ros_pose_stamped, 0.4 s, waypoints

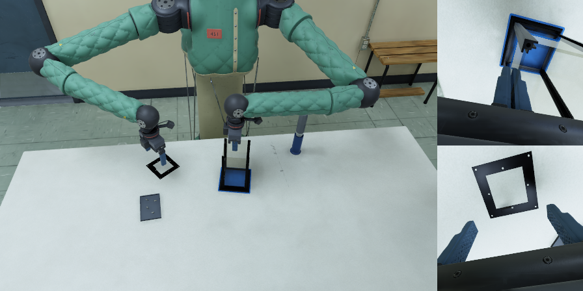R 572 -325 87, -1 0 -100, 79 61 0, 100. L 613 -3 147, 0 1 -100, 98 -19 0, 2. Base. Camera 1534 -140 1114, -69 5 -72, 8 100 -1
right_pose: {position: {x: 0.5718, y: -0.3252, z: 0.0874}, orientation: {x: -0.440, y: -0.898, z: 0.000, w: 0.004}}
right_gripper: {position: 0.1002}
left_pose: {position: {x: 0.6128, y: -0.0034, z: 0.1473}, orientation: {x: -0.771, y: -0.636, z: -0.003, w: 0.003}}
left_gripper: {position: 0.0018}
base: {forward: 0.0000, left: 0.0000, turn_left: 0.000}

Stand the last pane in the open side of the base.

right_pose: {position: {x: 0.5720, y: -0.3254, z: 0.0871}, orientation: {x: -0.440, y: -0.898, z: 0.000, w: 0.004}}
right_gripper: {position: 0.1011}
left_pose: {position: {x: 0.6126, y: -0.0034, z: 0.1451}, orientation: {x: -0.771, y: -0.637, z: -0.004, w: 0.005}}
left_gripper: {position: 0.0178}
base: {forward: 0.0000, left: 0.0004, turn_left: 0.000}
